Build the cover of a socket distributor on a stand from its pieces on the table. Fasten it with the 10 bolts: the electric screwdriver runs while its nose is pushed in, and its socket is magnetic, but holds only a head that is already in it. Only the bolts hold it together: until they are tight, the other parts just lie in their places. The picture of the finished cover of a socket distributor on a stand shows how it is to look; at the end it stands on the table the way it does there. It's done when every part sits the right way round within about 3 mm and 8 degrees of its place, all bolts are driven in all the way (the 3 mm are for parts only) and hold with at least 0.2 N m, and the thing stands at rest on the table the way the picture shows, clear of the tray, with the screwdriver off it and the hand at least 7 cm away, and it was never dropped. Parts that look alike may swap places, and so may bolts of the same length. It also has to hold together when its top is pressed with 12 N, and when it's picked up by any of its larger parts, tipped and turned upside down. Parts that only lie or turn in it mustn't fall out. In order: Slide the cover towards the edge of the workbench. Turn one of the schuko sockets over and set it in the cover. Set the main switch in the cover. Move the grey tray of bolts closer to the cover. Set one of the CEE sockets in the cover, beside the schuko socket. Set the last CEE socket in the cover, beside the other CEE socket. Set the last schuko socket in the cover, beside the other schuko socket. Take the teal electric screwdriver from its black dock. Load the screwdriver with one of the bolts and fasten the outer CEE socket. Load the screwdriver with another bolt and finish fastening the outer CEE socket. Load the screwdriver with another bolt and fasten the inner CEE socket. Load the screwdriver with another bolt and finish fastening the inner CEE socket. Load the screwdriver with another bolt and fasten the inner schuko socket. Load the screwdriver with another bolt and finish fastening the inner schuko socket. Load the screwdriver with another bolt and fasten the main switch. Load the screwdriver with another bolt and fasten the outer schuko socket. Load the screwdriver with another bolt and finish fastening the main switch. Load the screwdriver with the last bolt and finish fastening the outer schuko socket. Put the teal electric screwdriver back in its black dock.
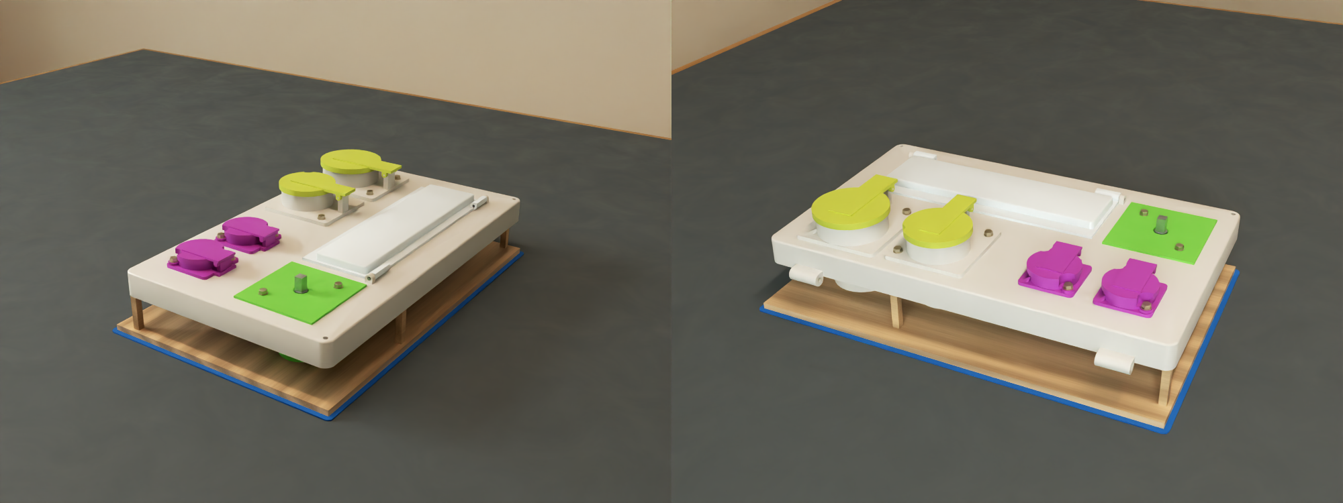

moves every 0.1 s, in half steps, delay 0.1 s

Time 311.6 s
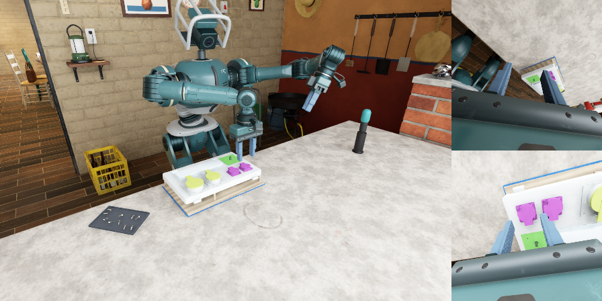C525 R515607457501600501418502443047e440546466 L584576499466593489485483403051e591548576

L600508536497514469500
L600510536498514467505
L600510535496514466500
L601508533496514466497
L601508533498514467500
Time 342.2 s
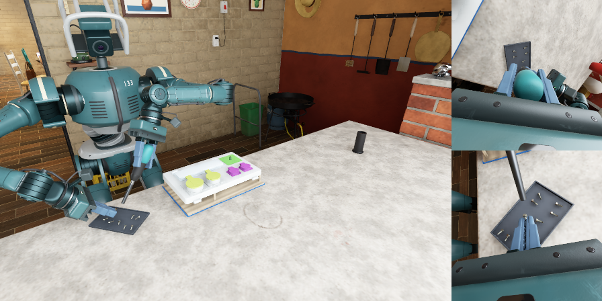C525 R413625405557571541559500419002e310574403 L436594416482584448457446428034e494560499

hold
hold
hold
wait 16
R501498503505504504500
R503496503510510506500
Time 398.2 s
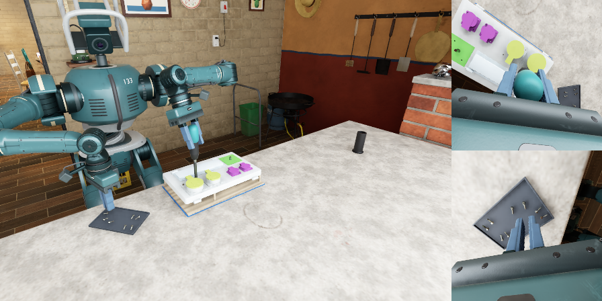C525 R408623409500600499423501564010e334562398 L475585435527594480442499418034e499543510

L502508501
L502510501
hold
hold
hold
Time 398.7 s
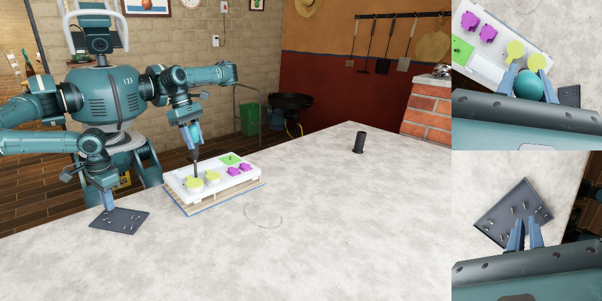C525 R408623409500600499423501564010e334562398 L475585436527594480442499418034e499543510

L502510501
hold
R500500500500500500503
R499506497500500500503
R494518493500500500496
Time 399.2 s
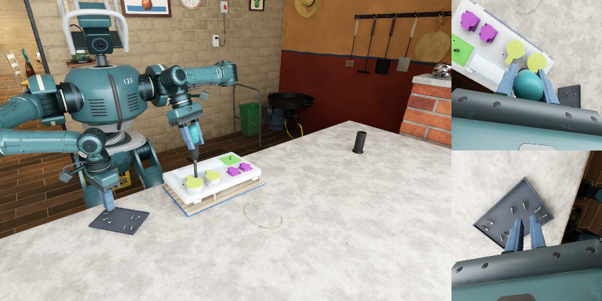C525 R408624409500600499423501564013e334562398 L475585436527594479442499418034e499543510

R493528491 L502510501
R495534492
R496530494
R497520497
R500510500
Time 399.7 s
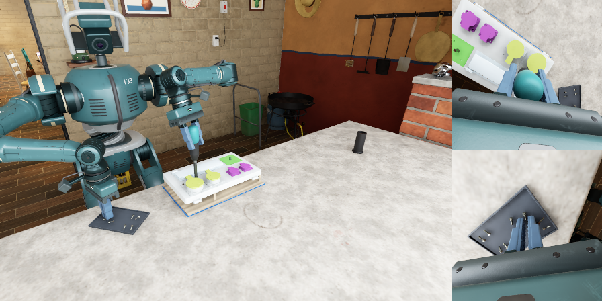C525 R406631407500600499423501564007e333565398 L475586436527594479442499418034e499543510

R502504501 L502510501
hold
R500500500500500500493
hold
L502510501
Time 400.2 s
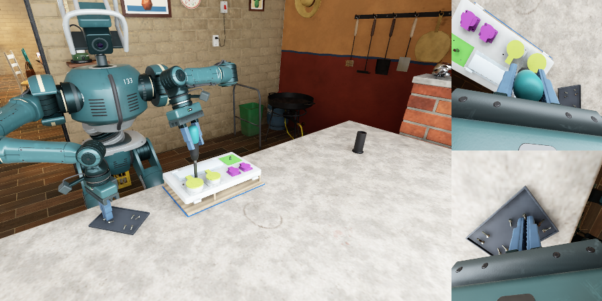C525 R406631407500600499423501564002e333565398 L475586436527594479442499418034e499543510

hold
hold
hold
L502510501
hold
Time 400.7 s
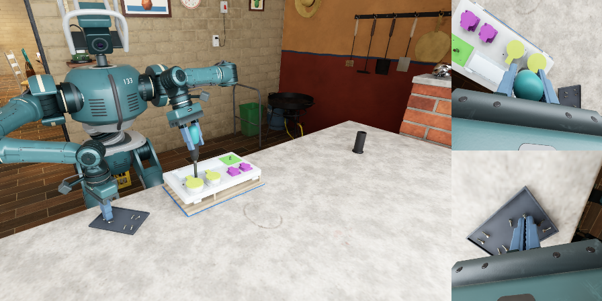C525 R407631407500600499423501564002e333565398 L475586436527594479442499418034e499543510

hold
hold
L502510501
hold
hold
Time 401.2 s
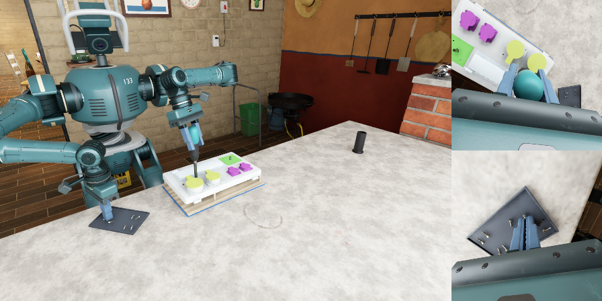C525 R406631407500600499423501564002e333565398 L475586436527594479442499418034e499543510

hold
L502510501
hold
hold
hold
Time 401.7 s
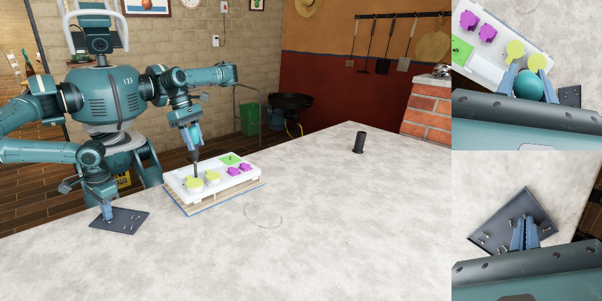C525 R406631407500600499423501564002e333565398 L475586436527594480443499418034e499543510

L500510500
hold
hold
L502510501
hold
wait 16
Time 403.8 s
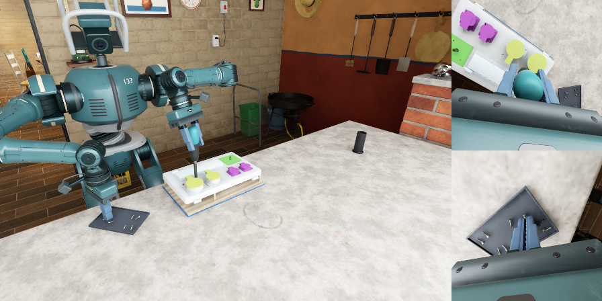C525 R406631407500600499423501564002e333565398 L475586436527594479442499418034e499543510

hold
hold
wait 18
R503490499501498498500 L502498501
R503476497499492497500 L500484500
R505480493492470493500 L493466497499500502500
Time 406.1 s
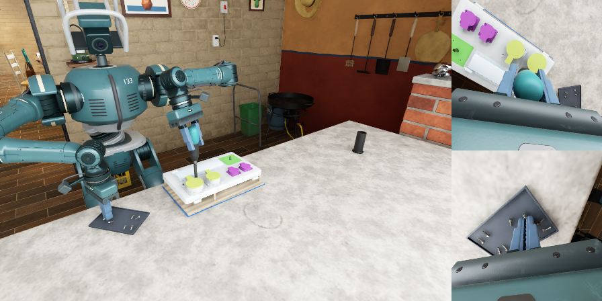C525 R407630407501600499422502563002e332564398 L475586435527594480442499418034e499543510

R505490493484446485500 L480444490495500507500
R505496491478428479500 L449460476487500516500
R508498490473418475500e453494505 L419488460481500527500
R512498492473412475500 L407510453477500532500e494530472
R513494494473410475500 L406522455476500534500
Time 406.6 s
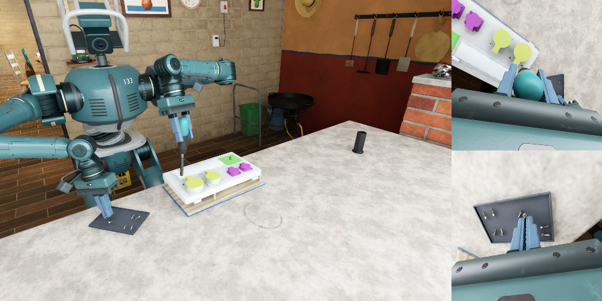C525 R409627405523596487403524504002e322563399 L462578429513594469444481419034e496543505

R511496498473412475500 L412538455477502532500
R511496500473412475500 L422546459478500528500
R509498499475416477500e456498513 L436546466482500523500
R507496498476420478500 L450538474486500520500
R506496500476424478500 L463530484490500515500
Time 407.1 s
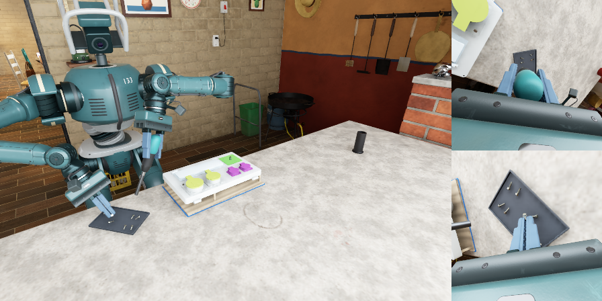C525 R411626404552585496441533426002e309564403 L441589418489587452453453425034e495555500

R506498502478428479500 L476524489493500508500
R504498500478432481500 L484516492495500507500
R504498501478432481500 L491508495
R503496503479432481500e501538503
R503498503479432481500e507550503 L500498500
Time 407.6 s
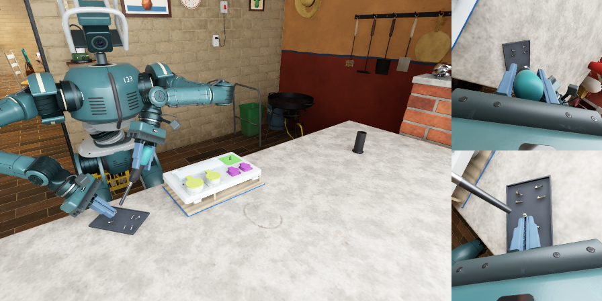C525 R412625404563576519507519402002e306569404 L436594416482584448457446428034e494559499

R501498503479434481500
R501496503483442483500
R501500503487458489500
R501500503492474493500
R499500502495488496500
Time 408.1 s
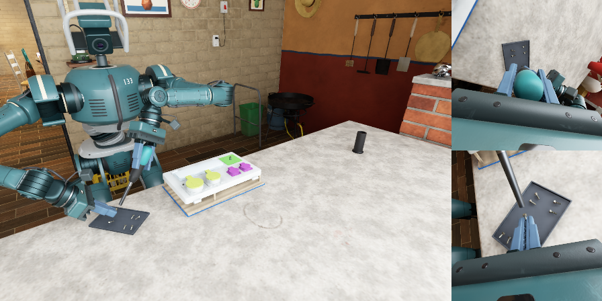C525 R413625405558571539556501417002e310575404 L436594416482584448457446428034e494560498

hold
hold
hold
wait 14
R500498500503502503500
R501498503508506507500
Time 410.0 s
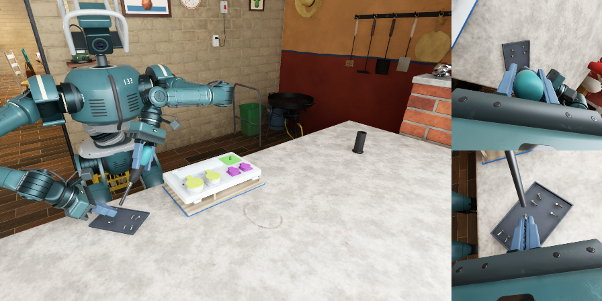C525 R413625405557571540558500418002e311575404 L436594416483584448457446428034e494560498

R505498504515512510500
R507496505520518514500
R507494505520518514500
R505492504515514510500
R505490504510508506500
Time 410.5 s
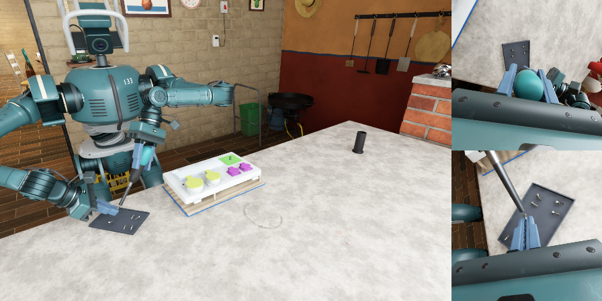C525 R414624406555571544546519413002e313574403 L436594416483584448457446428034e494560498

R503492503
R503494503
R500496506
R500496504491494495500
R503498499482484486500
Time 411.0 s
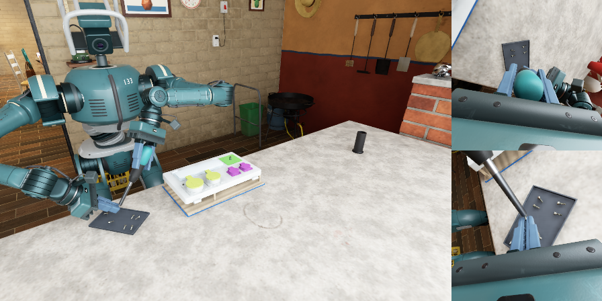C525 R415622407555571544544521413002e313574403 L436594416482584448456446428034e494560499

R504498495477478482500 L502502501512474509500
R504498495477480482500 L502506505533436526500
R503498497484486487500 L501506509547414533500e472482461
L498504510553406535500
L496504509552406537500
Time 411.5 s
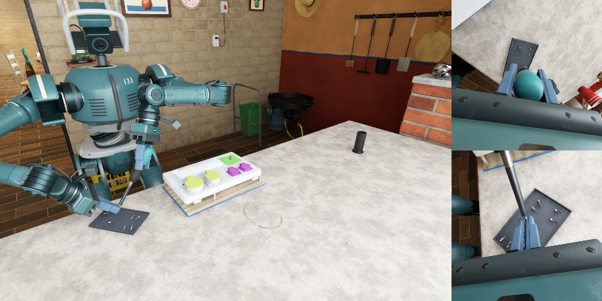C525 R415622406557572540558499419002e313573403 L436595418486593465507466406034e489556491

L495506509550408537500
L497500503524456516500
L501498496480532486500
L503498493453580467500
L504496491448592463500
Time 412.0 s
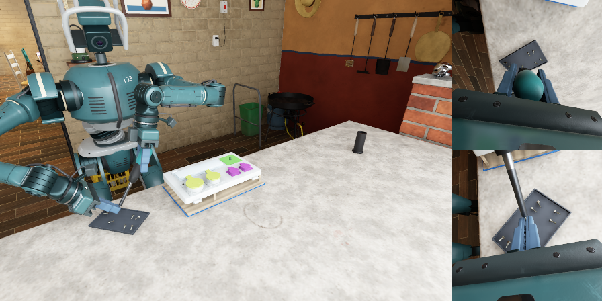C525 R415622406557572540558499419001e313573403 L436596419485596475535482408034e488557491

L502496490448592463500
L500496489448592463500
R499498502 L497494490448594463500
L495492492448594463500
L495494496461568472500
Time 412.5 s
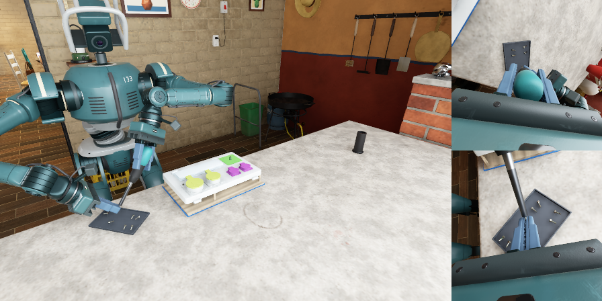C525 R415622406557572540558499419001e312573403 L436594415478580444444443440034e497561503

R502498501 L498498499484528487500
L498500499
hold
hold
hold
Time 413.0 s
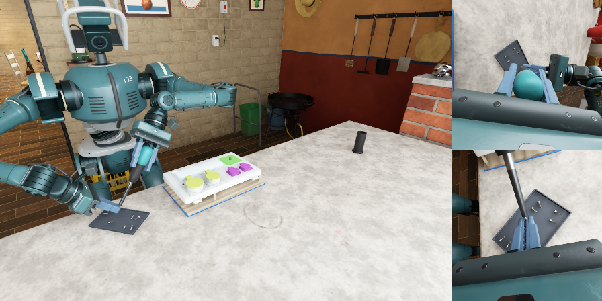C525 R415622406557572540558499419002e313573403 L435593414473575439428442461034e498562504

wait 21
R502498501501500498514
R502498501501500498508
R500500500500500500500
hold
R496502499
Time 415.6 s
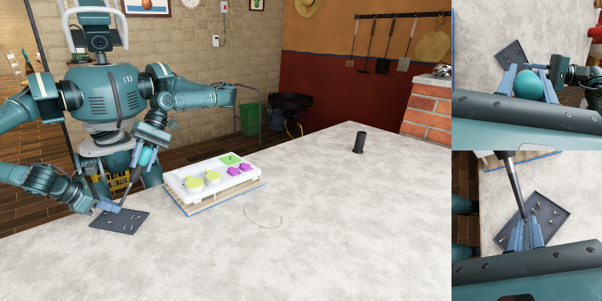C525 R416622406557571540558499419009e313573403 L435594414473575440428443461034e497562504

R488500493501502503500
R481500488505508508500 L502496501500500500500
R487500490515524521500 L512488502503498497500
R494502498525542535500 L528478506507494494500
R499502502532556549500 L545466511510490491500
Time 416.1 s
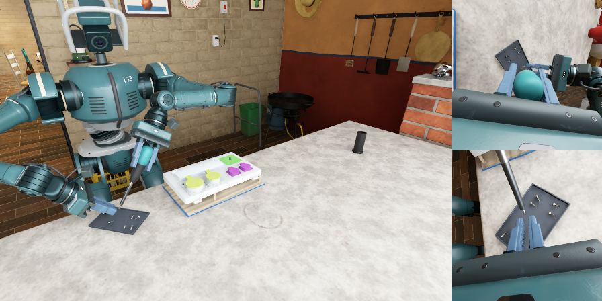C525 R413622404554574539546513412009e312571403 L437592415475577441428445459034e498560505

R501502503535564554500 L561454515514486486500
R501502503532570555500 L576448519519482484500
R501502503530574555500 L586448521522480481500
R501502503525578552500e534468490 L595454522523478479500
R501502503521580551500 L598462523524478477500
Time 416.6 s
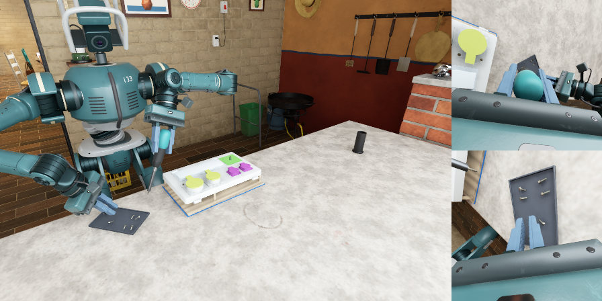C525 R413623405537586534470546416009e321564400 L457580420496588453429464440034e498547507

R502500501516582547500 L601470526524476477500
R502502501512584546500 L603478527525476475500
R502502501507586542500 L591496525523478479500
R503500499503588537500 L574512520519482484500
R503500499500590532500 L544524513511488489500
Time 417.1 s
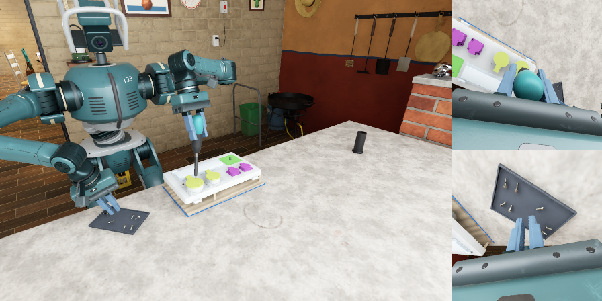C525 R414623405521595522407526475009e330557398 L483575426523594475440494421034e497541508

R502500501497592529500e532468500 L515526506504496495500
R502500501494592526500 L502516501
R503500499493590523500
R500502500492582521500
R498500499492570516500
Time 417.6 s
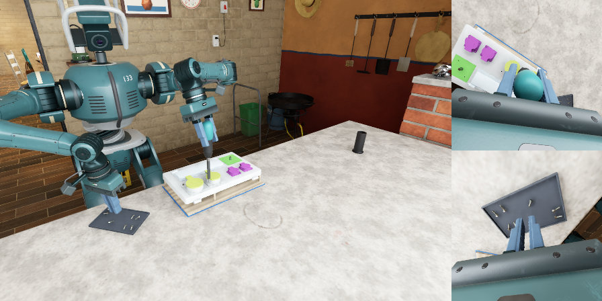C525 R415623405508600505417503556009e339550398 L487579427527594479442499419034e498541508

R500498500493552512500 L499498502
R500498500495534507500
R500500500497516503500
R500500500499504502500
hold
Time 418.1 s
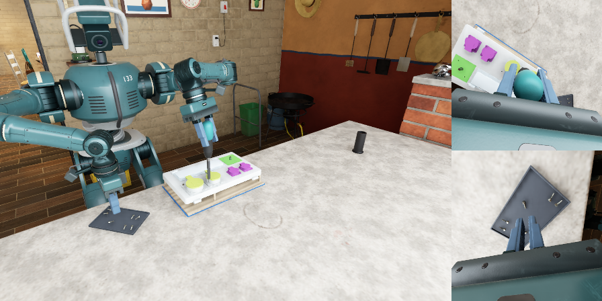C525 R415623405500600499442501581009e343548399 L487579428527594479442499419034e498541508

hold
hold
hold
hold
hold
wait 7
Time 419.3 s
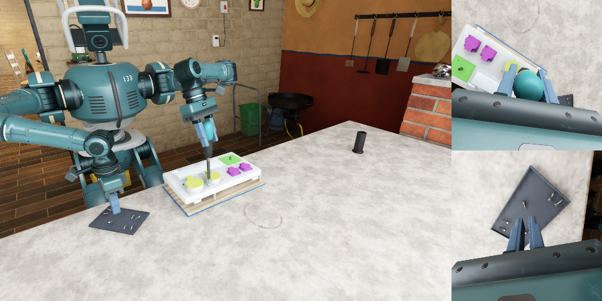C525 R415623405500600499442501581009e343548399 L487579428527594479442499419034e498541508

hold
hold
hold
hold
hold
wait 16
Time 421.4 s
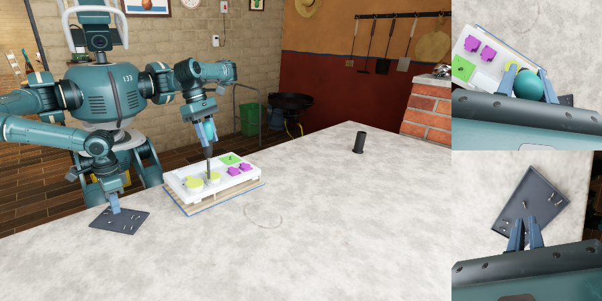C525 R415623405500600499442501581009e343548399 L487579428527594479442499419034e498541508

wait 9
L500502500
L504510501
L506516502
L503516503
L499510502
hold
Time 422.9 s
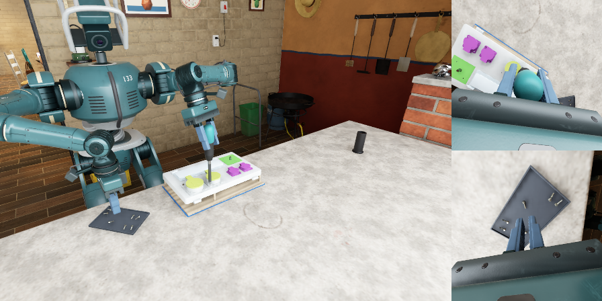C525 R415623405500600499442501581009e343548399 L488583428527594479442499419034e499543509

L500504500
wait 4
L500502500
L497500501
L497500503
L497500503
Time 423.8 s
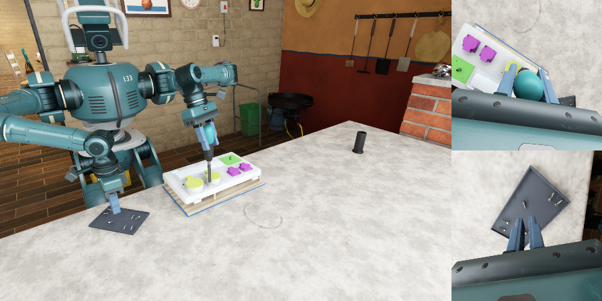C525 R415623405500600499442501581009e343548399 L487583428527594479442499419034e499543509

L499500502
L502500501
L503500499503500499500
hold
hold
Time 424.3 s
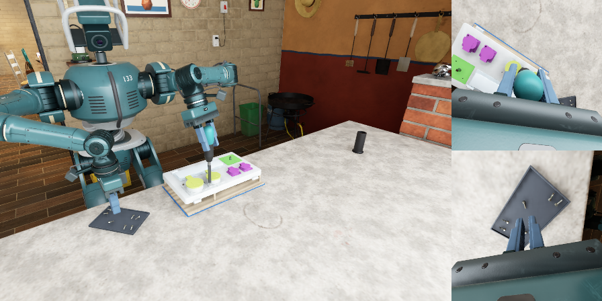C525 R415623405500600499442501581009e343548399 L488583428527594480442499419034e499543509

L499498502
hold
hold
L500502500
L500506500
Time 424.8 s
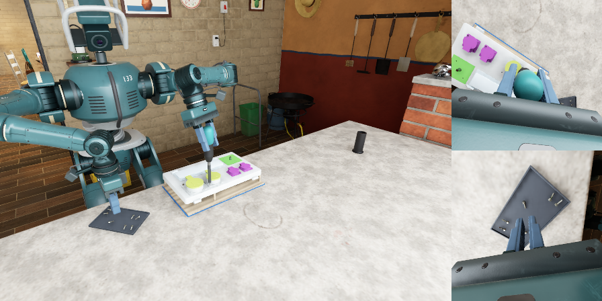C525 R415623405500600499442501581009e343548399 L487584428527594480442499419034e499543509

L499510502
L499510502
hold
hold
hold
hold
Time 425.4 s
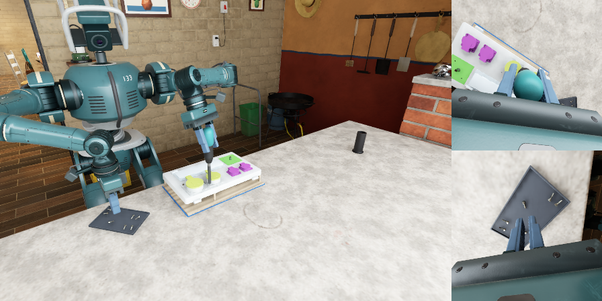C525 R415623405500600499442501581009e343548399 L487585428527594479442499419034e499544509

L502508501
L502510501
hold
hold
L502510501
hold
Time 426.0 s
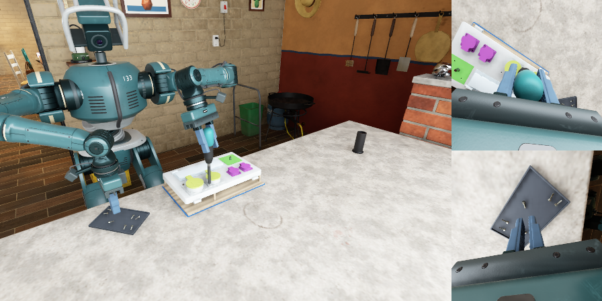C525 R415623405500600499442501581009e343548399 L487585428527594479442499419034e499544509

R497508497
R490520492500498500500
R488532491
R490536492502498501500 L502510501
R495530496
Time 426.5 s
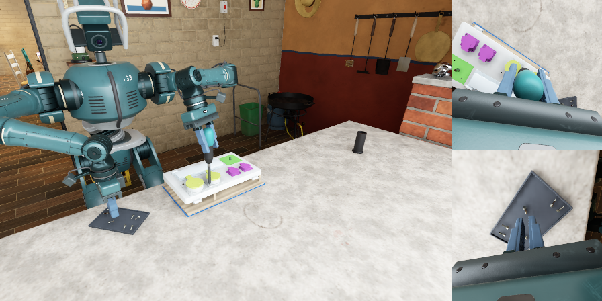C525 R413628403500600499441501581009e341552398 L487585428527594479442499419034e499544509

R498522499500498500500e502504501
R500510500
R502504501500500500491 L502510501
hold
hold
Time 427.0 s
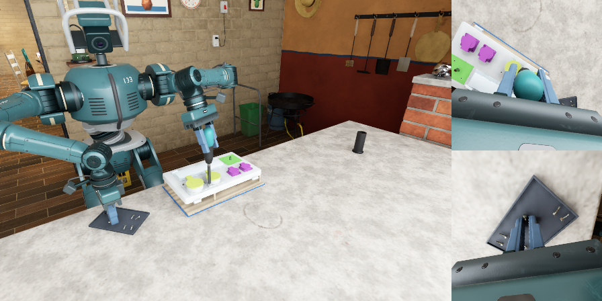C525 R412631403500600500440500580004e342552399 L487585428527594479442499419034e499545509

R501504498
hold
L502512501
hold
hold
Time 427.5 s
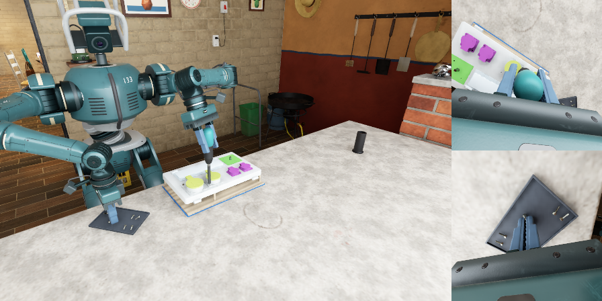C525 R412631403500600500440500580002e342552399 L487585428527594479442499419034e499545509

hold
hold
hold
hold
hold
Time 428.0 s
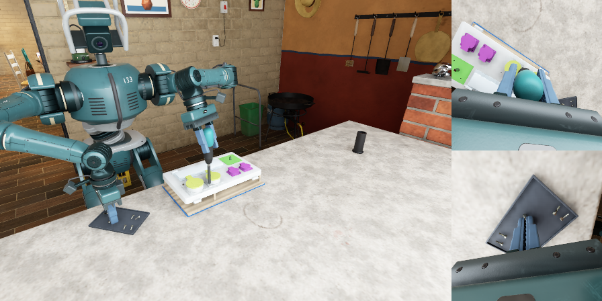C525 R412631403500600500440500580002e342552399 L487585428527594479442499419034e499545509

hold
hold
hold
hold
hold
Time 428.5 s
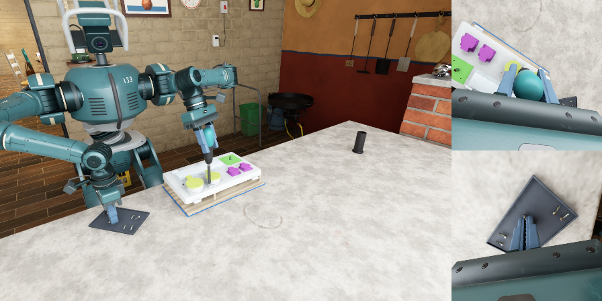C525 R412631403500600500440500580002e342552399 L487585428527594479442499419034e499545509

hold
hold
hold
hold
hold
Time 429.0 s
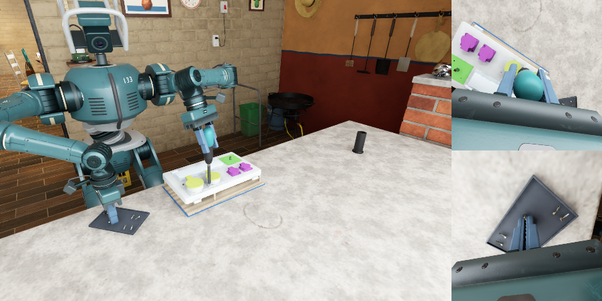C525 R412631403500600500440500580002e342552399 L487585428527594479442499419034e499545509

hold
hold
hold
hold
hold
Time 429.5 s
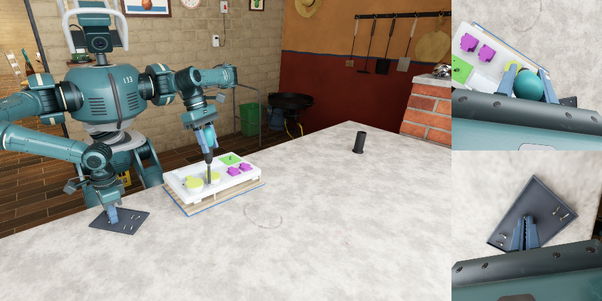C525 R412631403500600500440500580002e342552399 L487585428527594479442499419034e499545509

hold
hold
hold
hold
hold
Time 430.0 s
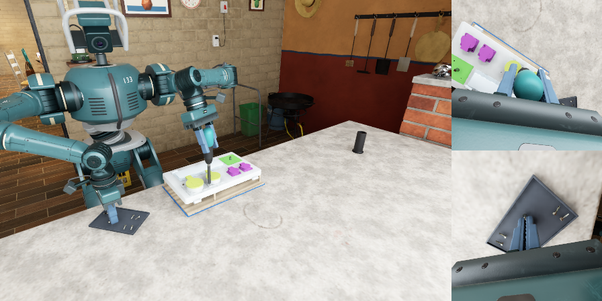C525 R412631403500600500440500580002e342552399 L487585428527594479442499419034e499545509

hold
hold
hold
hold
hold
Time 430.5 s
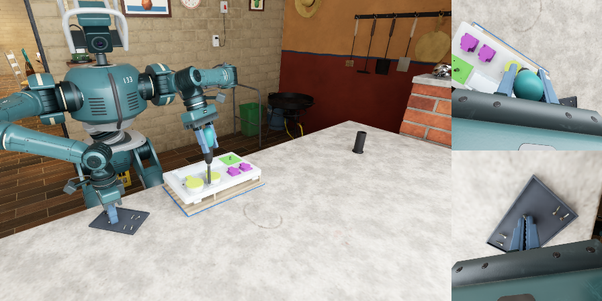C525 R412631403500600500440500580002e342552399 L487585428527594479442499419034e499545509

hold
hold
hold
hold
hold
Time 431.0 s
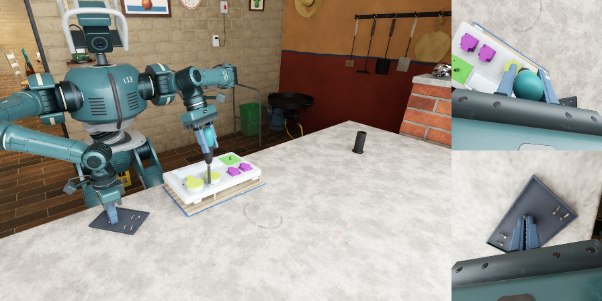C525 R412631403500600500440500580002e342552399 L487585428527594479442499419034e499545509

hold
hold
hold
hold
hold
